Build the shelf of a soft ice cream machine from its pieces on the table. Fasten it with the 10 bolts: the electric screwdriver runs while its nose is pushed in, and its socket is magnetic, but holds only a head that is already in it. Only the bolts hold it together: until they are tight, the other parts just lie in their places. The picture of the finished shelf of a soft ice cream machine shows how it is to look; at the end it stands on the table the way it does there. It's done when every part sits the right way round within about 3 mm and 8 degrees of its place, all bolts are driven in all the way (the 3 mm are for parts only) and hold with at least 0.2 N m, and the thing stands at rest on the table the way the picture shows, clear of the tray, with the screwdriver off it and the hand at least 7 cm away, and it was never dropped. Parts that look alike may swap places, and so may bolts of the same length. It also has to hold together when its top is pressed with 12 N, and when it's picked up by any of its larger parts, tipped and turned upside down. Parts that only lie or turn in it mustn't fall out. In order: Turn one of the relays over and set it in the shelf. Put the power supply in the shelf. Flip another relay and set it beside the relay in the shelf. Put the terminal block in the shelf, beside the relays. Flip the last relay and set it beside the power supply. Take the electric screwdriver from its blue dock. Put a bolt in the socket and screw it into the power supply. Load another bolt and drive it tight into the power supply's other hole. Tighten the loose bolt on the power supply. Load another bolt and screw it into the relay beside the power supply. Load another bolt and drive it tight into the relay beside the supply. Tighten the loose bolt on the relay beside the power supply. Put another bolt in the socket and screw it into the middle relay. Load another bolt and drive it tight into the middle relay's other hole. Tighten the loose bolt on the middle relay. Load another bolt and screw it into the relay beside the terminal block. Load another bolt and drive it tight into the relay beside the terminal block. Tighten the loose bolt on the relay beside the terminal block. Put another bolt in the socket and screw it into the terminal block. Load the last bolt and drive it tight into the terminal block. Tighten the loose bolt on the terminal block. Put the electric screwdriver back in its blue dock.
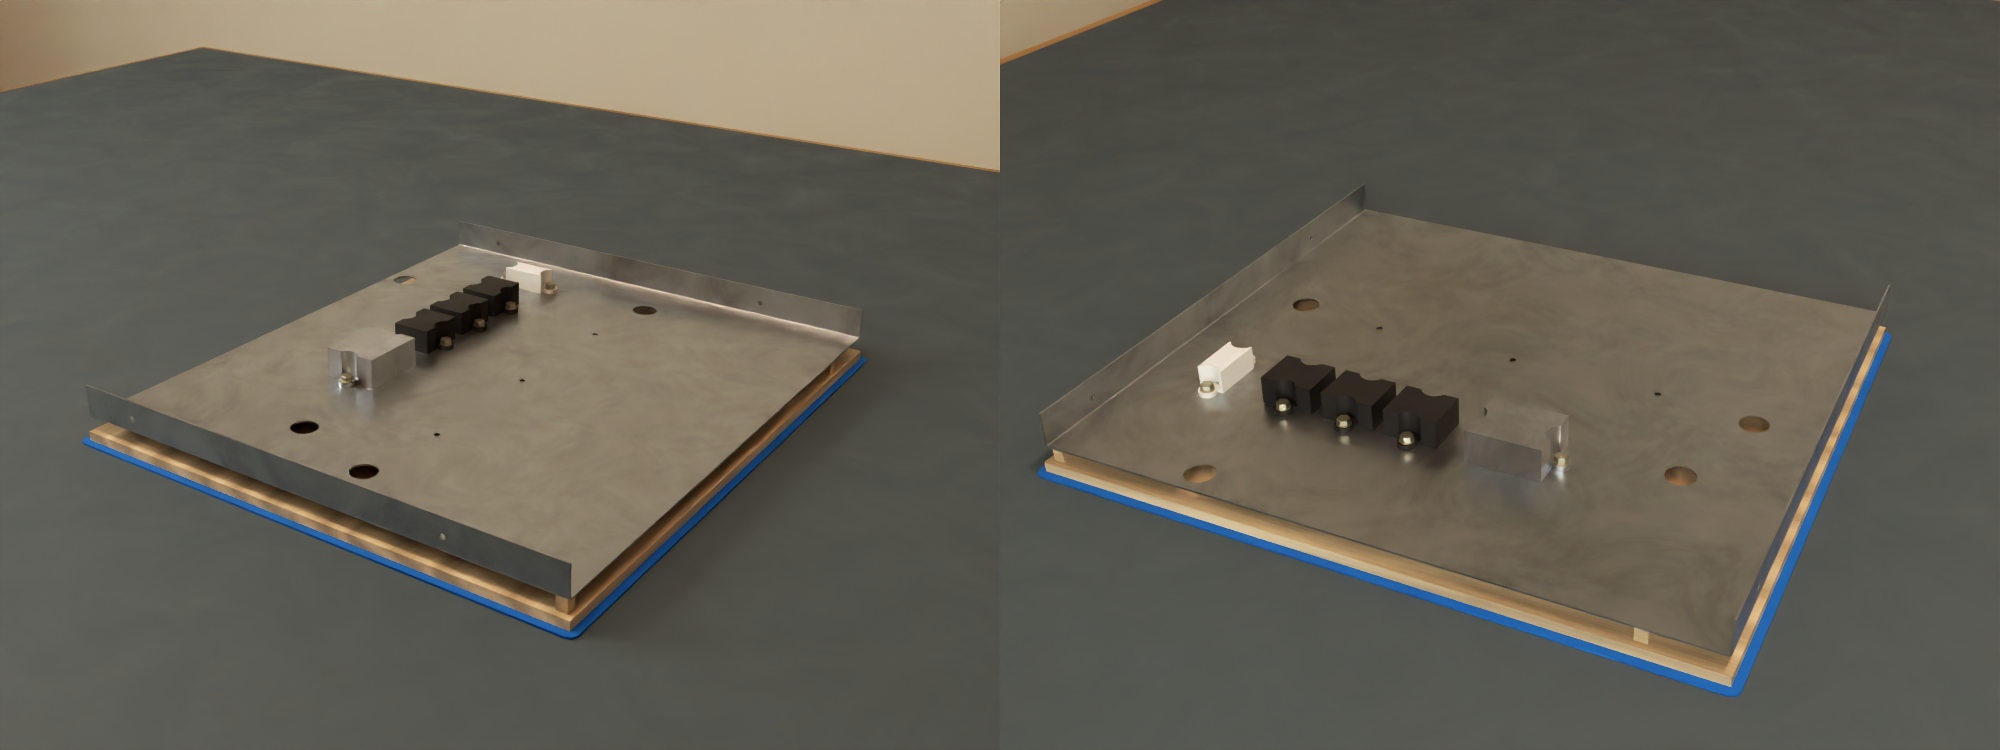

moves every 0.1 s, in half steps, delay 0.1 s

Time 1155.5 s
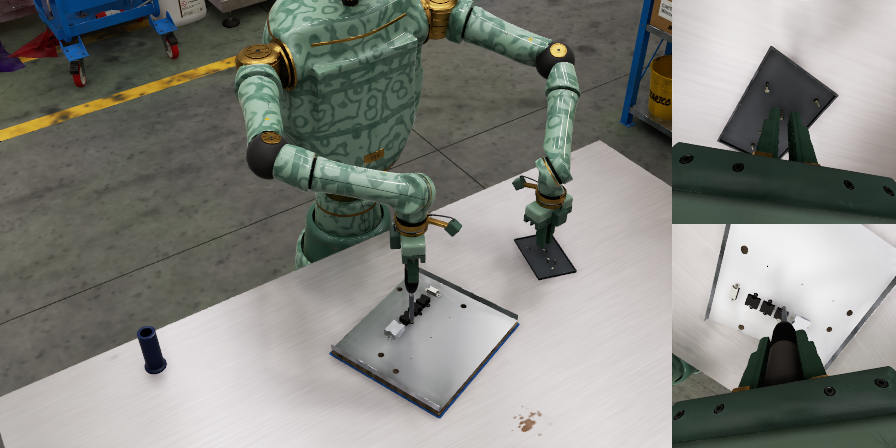C540 R524804570501600500499500400029e455736588 L608839630500600500583500556012e617750693

hold
hold
L500498502500500500503
hold
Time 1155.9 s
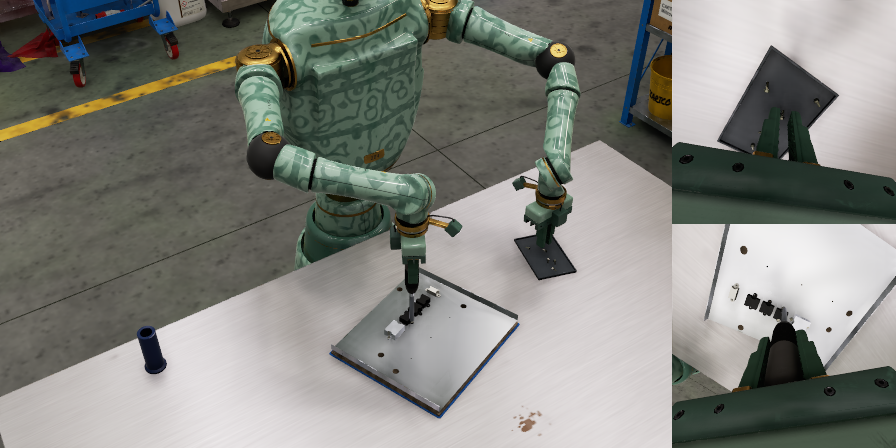C540 R524804570501600500499500400029e455736588 L608839630500600500583500556012e617750693

R500496502
L500498500500500500497
hold
hold
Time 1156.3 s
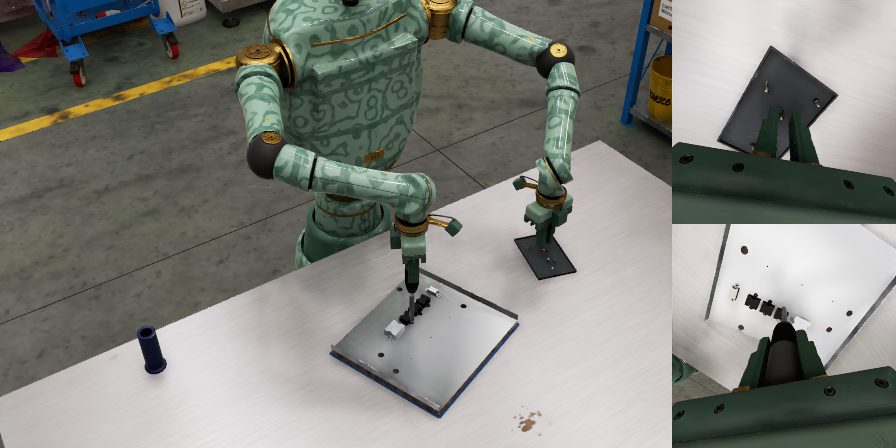C540 R524804570501600500500500400029e455736588 L608839630500600501583500556011e617750693

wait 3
L498500502500500500503
hold
L500498502500500500497
L500498500
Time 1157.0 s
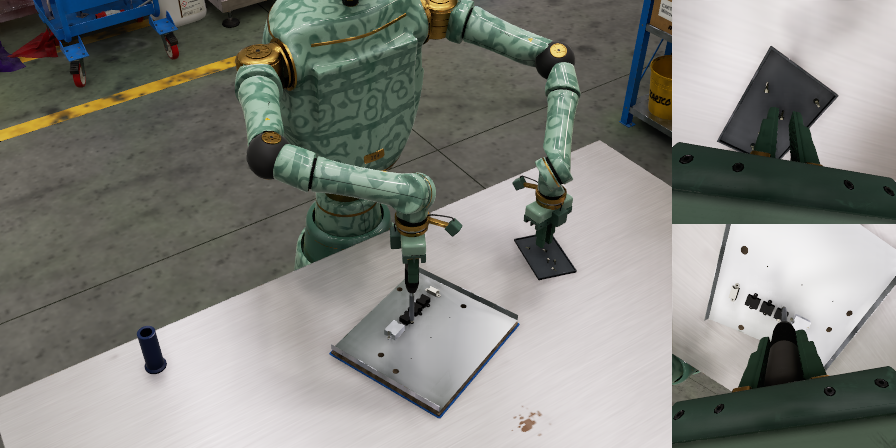C540 R524804570501600500500500400029e455736588 L608839630500600501583500556015e617750693

hold
hold
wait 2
L500498502500500500503
hold
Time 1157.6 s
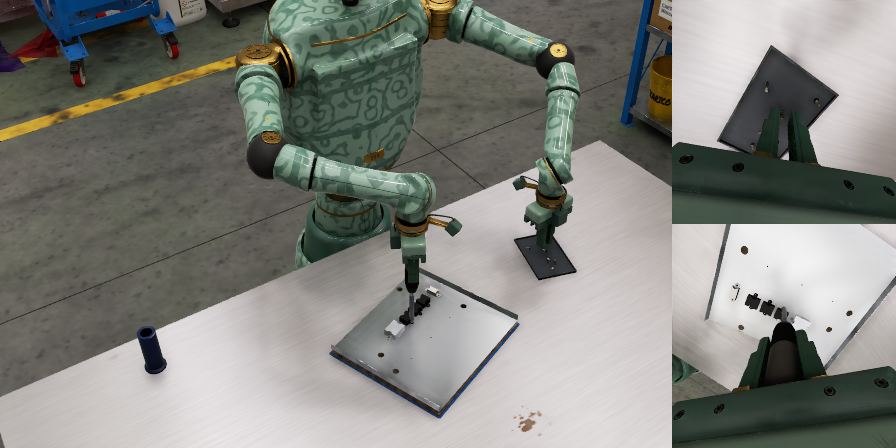C540 R524804570501600500500500400029e455736588 L608839630500600501583500556012e617750693

L500498502498500500497
hold
L498500500500500500500
L498500500
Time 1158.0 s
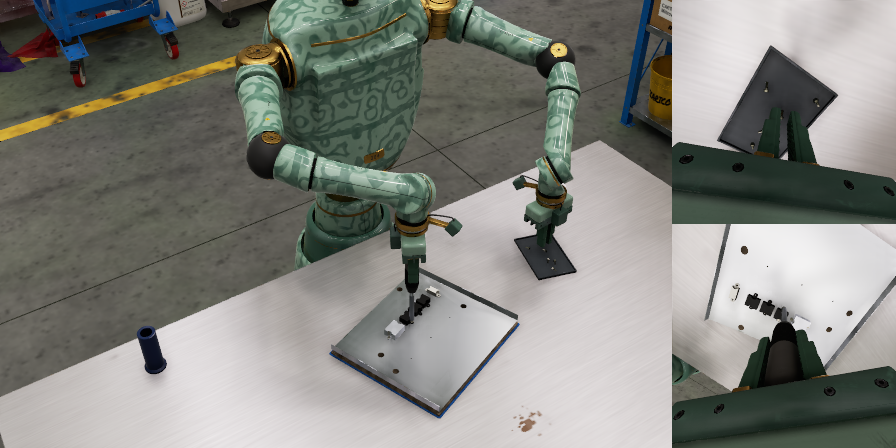C540 R524804570501600500500500400029e455736588 L608839630500600500583500556010e617750693

hold
hold
L500498502
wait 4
R498496502
hold
